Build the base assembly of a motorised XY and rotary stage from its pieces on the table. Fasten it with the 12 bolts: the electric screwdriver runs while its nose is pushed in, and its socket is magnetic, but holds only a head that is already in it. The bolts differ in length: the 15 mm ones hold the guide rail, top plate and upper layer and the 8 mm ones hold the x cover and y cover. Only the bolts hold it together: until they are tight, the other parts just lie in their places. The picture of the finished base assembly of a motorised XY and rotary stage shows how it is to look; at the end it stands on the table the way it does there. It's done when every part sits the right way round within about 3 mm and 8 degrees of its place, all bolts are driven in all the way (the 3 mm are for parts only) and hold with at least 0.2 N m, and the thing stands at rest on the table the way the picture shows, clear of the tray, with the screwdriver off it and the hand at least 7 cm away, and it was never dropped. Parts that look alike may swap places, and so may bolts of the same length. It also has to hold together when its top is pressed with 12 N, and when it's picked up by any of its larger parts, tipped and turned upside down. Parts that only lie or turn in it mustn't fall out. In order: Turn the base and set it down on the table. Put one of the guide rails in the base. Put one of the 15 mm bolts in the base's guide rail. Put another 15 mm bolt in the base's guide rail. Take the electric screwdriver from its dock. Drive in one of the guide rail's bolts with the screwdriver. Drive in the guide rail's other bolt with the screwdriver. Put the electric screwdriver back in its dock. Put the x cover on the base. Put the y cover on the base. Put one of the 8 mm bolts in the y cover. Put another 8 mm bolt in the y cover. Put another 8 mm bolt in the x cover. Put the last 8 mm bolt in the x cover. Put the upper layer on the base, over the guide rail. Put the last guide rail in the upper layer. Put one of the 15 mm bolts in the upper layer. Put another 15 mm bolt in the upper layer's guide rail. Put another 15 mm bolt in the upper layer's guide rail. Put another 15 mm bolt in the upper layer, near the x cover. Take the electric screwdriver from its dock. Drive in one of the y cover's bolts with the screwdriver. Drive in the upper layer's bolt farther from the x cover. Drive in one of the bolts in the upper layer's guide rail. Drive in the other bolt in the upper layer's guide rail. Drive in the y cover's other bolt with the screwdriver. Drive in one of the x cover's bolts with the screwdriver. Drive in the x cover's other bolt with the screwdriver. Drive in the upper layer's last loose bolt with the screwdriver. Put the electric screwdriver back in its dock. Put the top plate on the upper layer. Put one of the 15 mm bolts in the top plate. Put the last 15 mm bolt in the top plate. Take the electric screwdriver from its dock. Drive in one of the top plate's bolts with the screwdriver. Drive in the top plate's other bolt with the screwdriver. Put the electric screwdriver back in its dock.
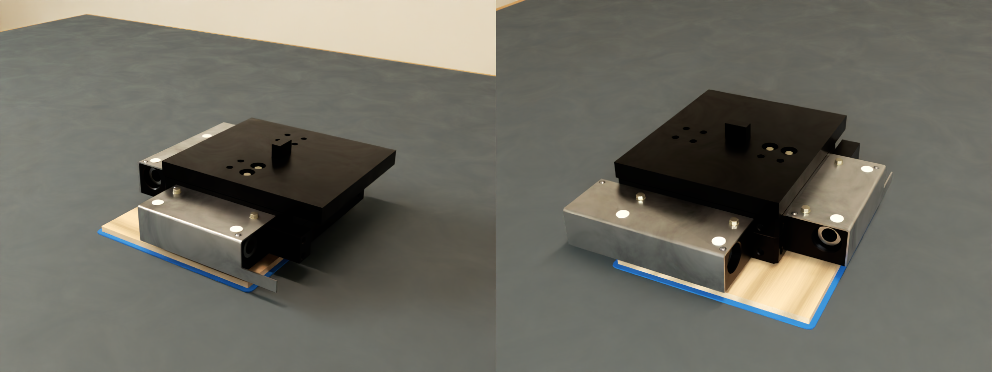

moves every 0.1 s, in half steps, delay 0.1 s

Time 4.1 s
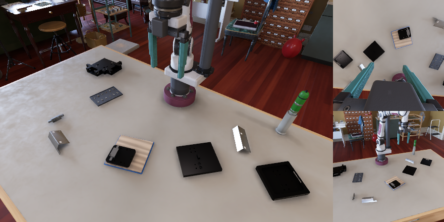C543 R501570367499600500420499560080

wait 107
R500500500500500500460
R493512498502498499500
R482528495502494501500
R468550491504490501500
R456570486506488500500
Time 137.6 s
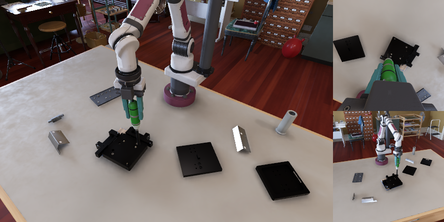C543 R472614364499600500402499518031

R487520506501506502500
R497512503
hold
hold
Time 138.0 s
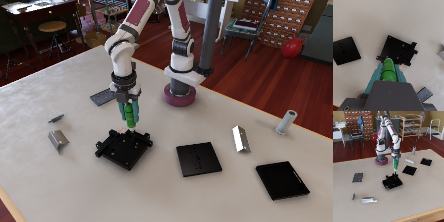C543 R471617365499600500402498521031

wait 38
R500502500
R502506499
hold
hold
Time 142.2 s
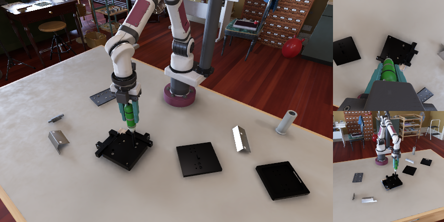C543 R471618365499600500402498521031

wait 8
R501498502
hold
hold
hold
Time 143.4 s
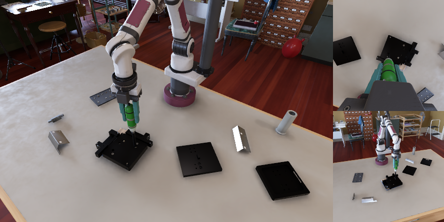C543 R471618365499600500402498521031

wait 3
R500500500
R500504500
R500508500
R500510500
hold
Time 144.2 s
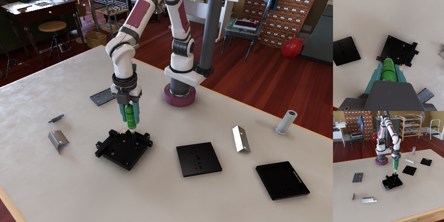C543 R471619365499600500402499521031

hold
R499506502
R500506500
R500506500
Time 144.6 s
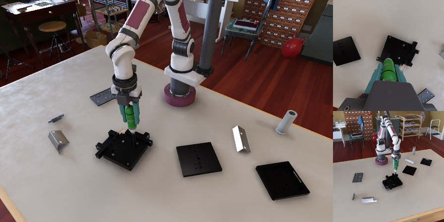C543 R471619365499600500402499521031

R500508500
hold
hold
hold
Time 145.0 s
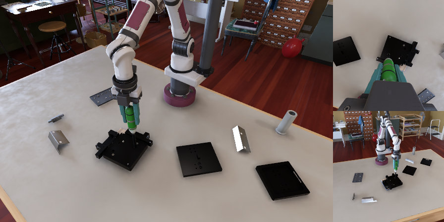C543 R471620365499600500402499521031

R498508501
hold
hold
hold
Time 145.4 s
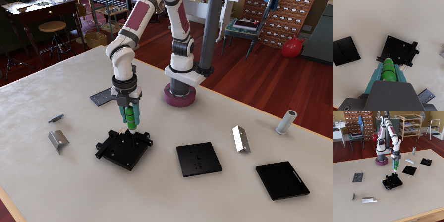C543 R471620365499600500402499521031

hold
R500508500
hold
hold
